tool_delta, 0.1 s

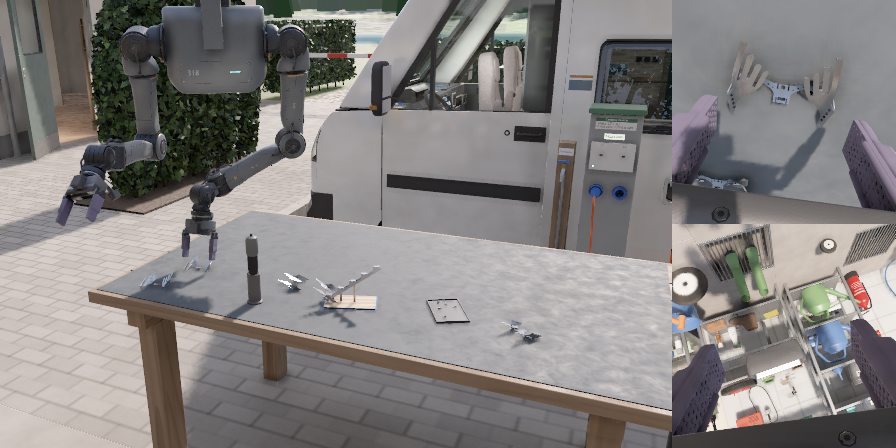R -714 508 1631, -12 65 -75, 93 -19 -31, 94. L -482 769 2021, -8 97 -25, 94 0 -33, 94. Base. Camera 820, 0 31 95, 100 1 0

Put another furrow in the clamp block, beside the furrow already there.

R500500500 L501498508500499498500 B500500500
